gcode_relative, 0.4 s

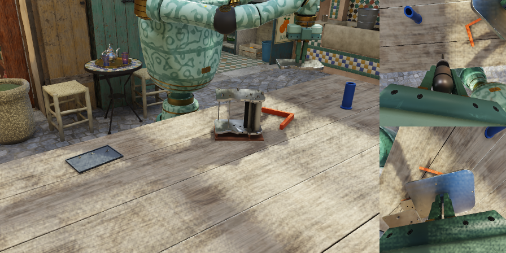R 553 45 241, 0 0 -100, 79 62 0, 7. L 451 239 306, 0 -1 -100, -50 -87 0, 35. Base. Camera 1101 -1153 553, -61 67 -42, 74 67 0

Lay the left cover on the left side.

T1 G91 G1 X0.0 Y0.0 Z0.0 A0.0 B0.0 C0.0 S0.0
T2 G91 G1 X0.0 Y0.0 Z0.0 A0.0 B0.0 C0.0 S0.4
M100 (base) -48.3 -69.8 -8.0
